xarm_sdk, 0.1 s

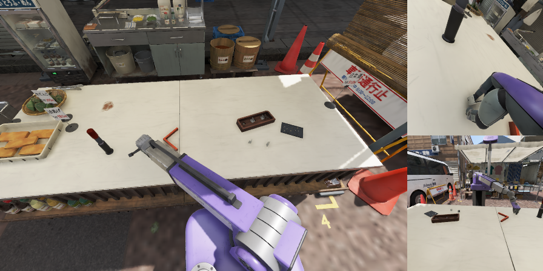R 564 486 779, -8 -4 -100, 86 51 -9, 5, tips 15 30 122, 15 65 123, 7 36 86, -9 31 77, -18 32 70. Base. Head -5 54. Camera 29 166 1653, 59 -5 -81, -9 -100 0
arm.set_servo_cartesian([563.7, 485.7, 779.2, -175.0, -0.4, 120.7])
arm.set_gripper_position(45)
arm.move_thumb(15.0, 30.4, 121.9)
arm.move_index(15.4, 64.8, 122.6)
arm.move_middle(6.6, 35.9, 86.1)
arm.move_ring(-8.7, 30.9, 77.5)
arm.move_little(-18.1, 32.0, 69.7)
base.move(0.0, 0.0, 0.0)
head.move(-5.0, 54.0)

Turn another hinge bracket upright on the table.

arm.set_servo_cartesian([563.0, 484.6, 784.2, -175.0, -0.4, 120.7])
arm.set_gripper_position(71)
arm.move_thumb(15.0, 28.5, 121.9)
arm.move_index(15.4, 66.6, 122.6)
arm.move_middle(6.6, 36.1, 86.4)
arm.move_ring(-8.2, 30.6, 77.3)
arm.move_little(-17.9, 32.2, 70.4)
base.move(0.0, 0.1, 0.0)
